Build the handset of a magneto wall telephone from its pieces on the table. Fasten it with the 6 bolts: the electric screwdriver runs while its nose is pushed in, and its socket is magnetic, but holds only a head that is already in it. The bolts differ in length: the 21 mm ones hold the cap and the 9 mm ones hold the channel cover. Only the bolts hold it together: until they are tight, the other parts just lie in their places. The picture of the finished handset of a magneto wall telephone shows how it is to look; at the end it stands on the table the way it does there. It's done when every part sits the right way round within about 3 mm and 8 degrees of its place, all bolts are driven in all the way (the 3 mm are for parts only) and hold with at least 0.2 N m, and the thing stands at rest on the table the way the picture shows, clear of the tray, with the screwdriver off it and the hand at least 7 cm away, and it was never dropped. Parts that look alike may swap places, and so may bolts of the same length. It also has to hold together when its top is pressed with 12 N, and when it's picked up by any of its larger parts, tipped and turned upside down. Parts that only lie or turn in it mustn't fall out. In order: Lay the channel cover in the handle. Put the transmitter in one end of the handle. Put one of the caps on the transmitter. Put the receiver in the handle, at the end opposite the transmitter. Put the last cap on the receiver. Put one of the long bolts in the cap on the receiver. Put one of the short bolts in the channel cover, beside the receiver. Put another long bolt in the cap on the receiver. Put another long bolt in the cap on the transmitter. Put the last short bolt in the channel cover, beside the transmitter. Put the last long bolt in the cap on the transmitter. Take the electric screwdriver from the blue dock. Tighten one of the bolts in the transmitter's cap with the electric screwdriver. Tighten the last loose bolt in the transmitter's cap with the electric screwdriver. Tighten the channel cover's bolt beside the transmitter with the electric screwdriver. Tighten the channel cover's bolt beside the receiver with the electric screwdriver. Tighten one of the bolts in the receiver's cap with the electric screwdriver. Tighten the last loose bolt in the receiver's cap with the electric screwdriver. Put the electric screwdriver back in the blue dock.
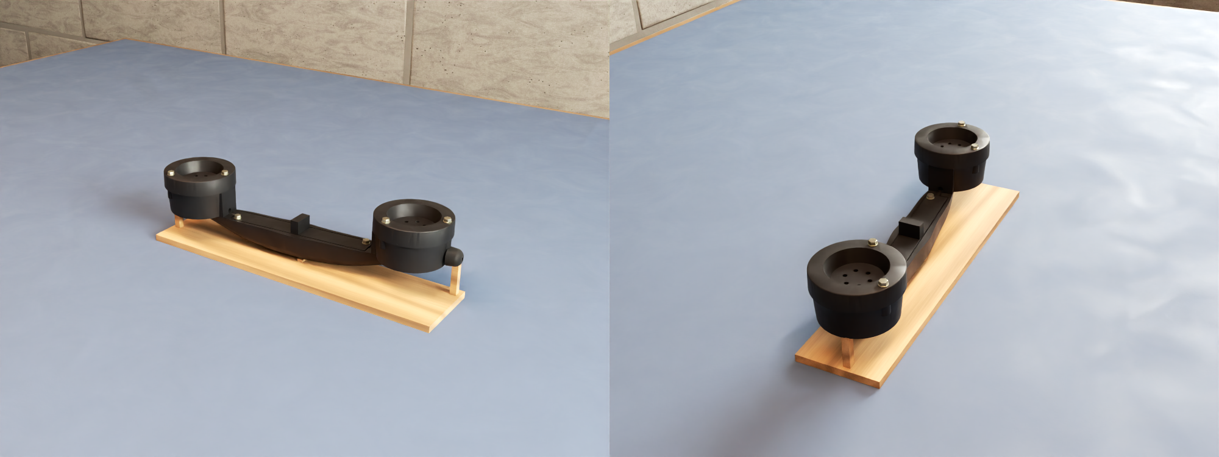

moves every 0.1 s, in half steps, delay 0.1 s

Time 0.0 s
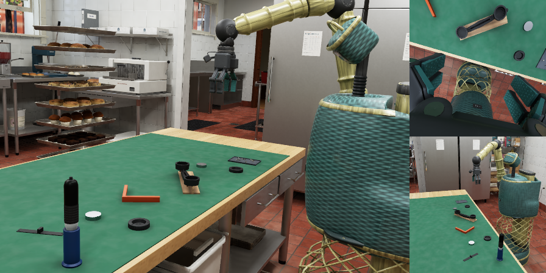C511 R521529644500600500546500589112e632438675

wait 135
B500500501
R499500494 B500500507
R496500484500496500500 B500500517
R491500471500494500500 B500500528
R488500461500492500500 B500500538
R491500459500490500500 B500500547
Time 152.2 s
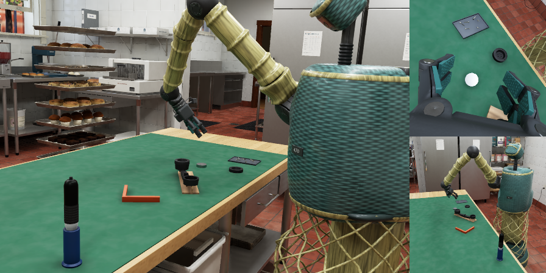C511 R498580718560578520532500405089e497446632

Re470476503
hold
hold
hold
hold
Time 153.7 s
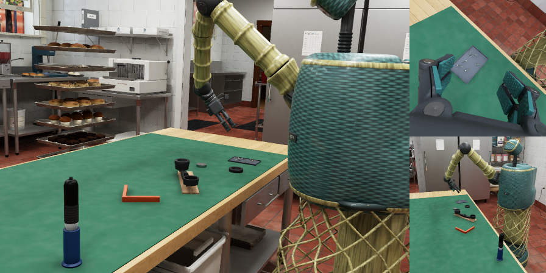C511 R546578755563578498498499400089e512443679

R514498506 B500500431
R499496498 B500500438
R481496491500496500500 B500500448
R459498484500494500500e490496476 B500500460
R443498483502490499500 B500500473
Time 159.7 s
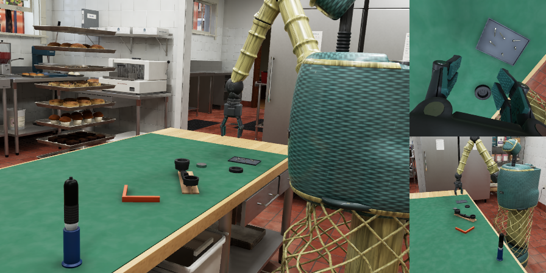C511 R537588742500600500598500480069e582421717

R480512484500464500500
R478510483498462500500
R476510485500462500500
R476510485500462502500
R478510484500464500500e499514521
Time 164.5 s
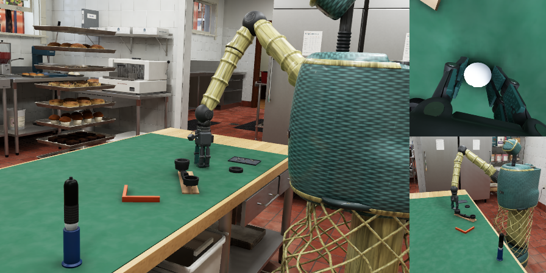C511 R504619719500600500462500592047e557455742

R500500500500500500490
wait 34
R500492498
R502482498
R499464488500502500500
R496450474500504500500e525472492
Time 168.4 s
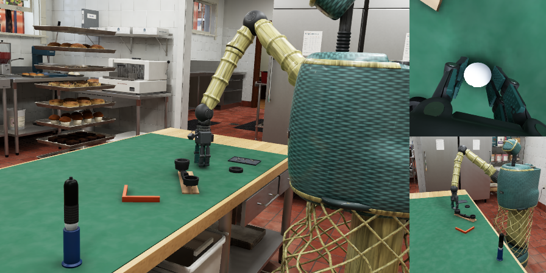C511 R504616719500600500462500593047e559453742

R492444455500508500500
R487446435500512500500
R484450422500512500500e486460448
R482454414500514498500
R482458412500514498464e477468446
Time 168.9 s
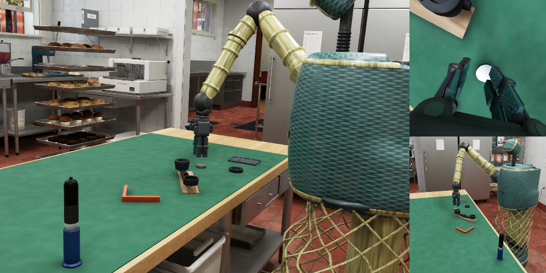C511 R501602703500600500471500596037e558442729

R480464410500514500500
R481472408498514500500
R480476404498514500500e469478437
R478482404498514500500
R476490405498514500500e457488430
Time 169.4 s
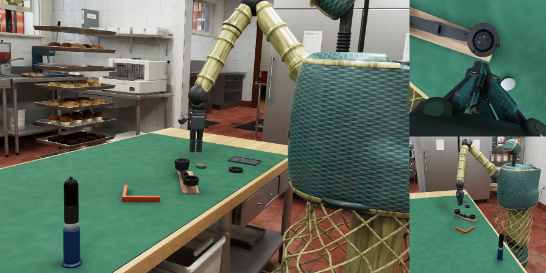C511 R495593678500600501485499599000e549434710

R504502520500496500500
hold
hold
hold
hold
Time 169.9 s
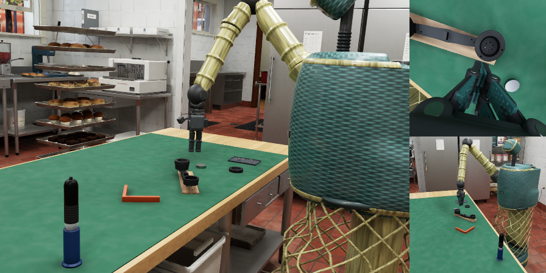C511 R496593679500600500484500599000e550434711

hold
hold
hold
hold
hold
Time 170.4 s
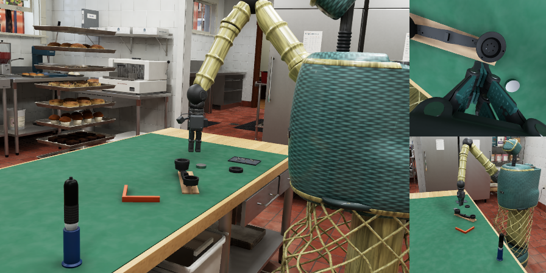C511 R495593678500600500484500599000e550434712

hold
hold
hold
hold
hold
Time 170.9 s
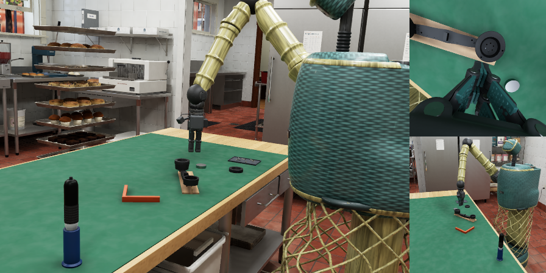C511 R495593678500600500484500599000e550434712

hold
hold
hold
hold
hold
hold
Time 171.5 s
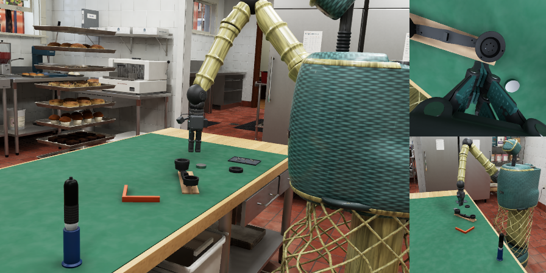C511 R495593678500600501484499599000e550434712

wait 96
R500500502500500500514
R505502511500496502510e511502512
R507502523499490506533
R511504539496482511500
R511508549495474515540
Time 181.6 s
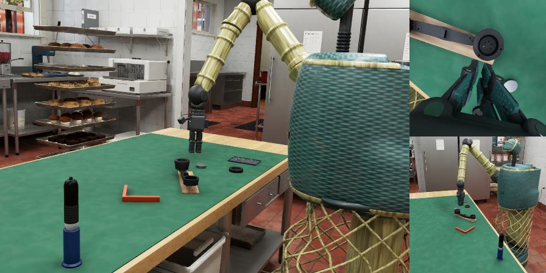C511 R496594681497600500479499598017e554435716

R512514555496472517530
R511516557496472517529e545518564
R513518557493470516500
R515522558491470516511
R516526560491472516500
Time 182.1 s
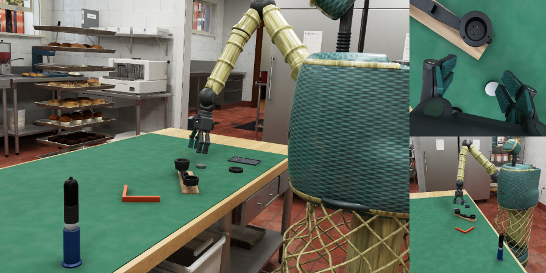C511 R500598697483598491453500588086e569442737

R515526556491472514500e572560590
R514528554491470514500e573568588
R512530553491470514500e582582592
R513534550491472512500e590598590
R513534546490474510500e588600579
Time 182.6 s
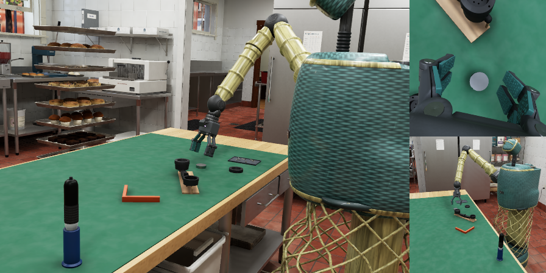C511 R503606712474593475430499571089e592464764

R510524533492480508500e566580555
R504514518495488505500e538550530
R501506504498494502500
hold
hold
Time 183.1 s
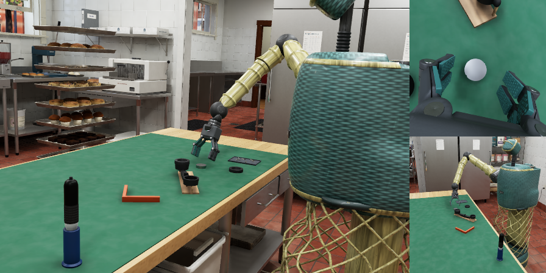C511 R505611719473590466421499561089e602477772

hold
hold
hold
hold
hold
